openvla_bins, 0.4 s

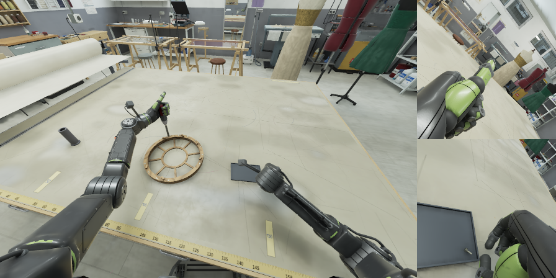R 250 184 633, 4 67 74, 63 -60 50, 1, tips 18 35 106, 18 59 108, 7 43 74, -10 40 66, -21 39 60. L -174 -164 706, 97 -13 18, 22 73 -65, 0, tips 65 -95 79, 23 -33 63, 5 -30 62, -11 -29 63, -28 -44 75. Base. Head 0 45. Camera 1365, 0 -70 -71

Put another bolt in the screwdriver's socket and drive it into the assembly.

128 128 128 128 128 128 4 128 128 128 128 128 128 128 128 128 128 128 128 128 128 128 129 132 131 128 128 128 0 128 128 128 128 128 128 128 128 128 128 128 128 128 128 128 128 128 128 128 128
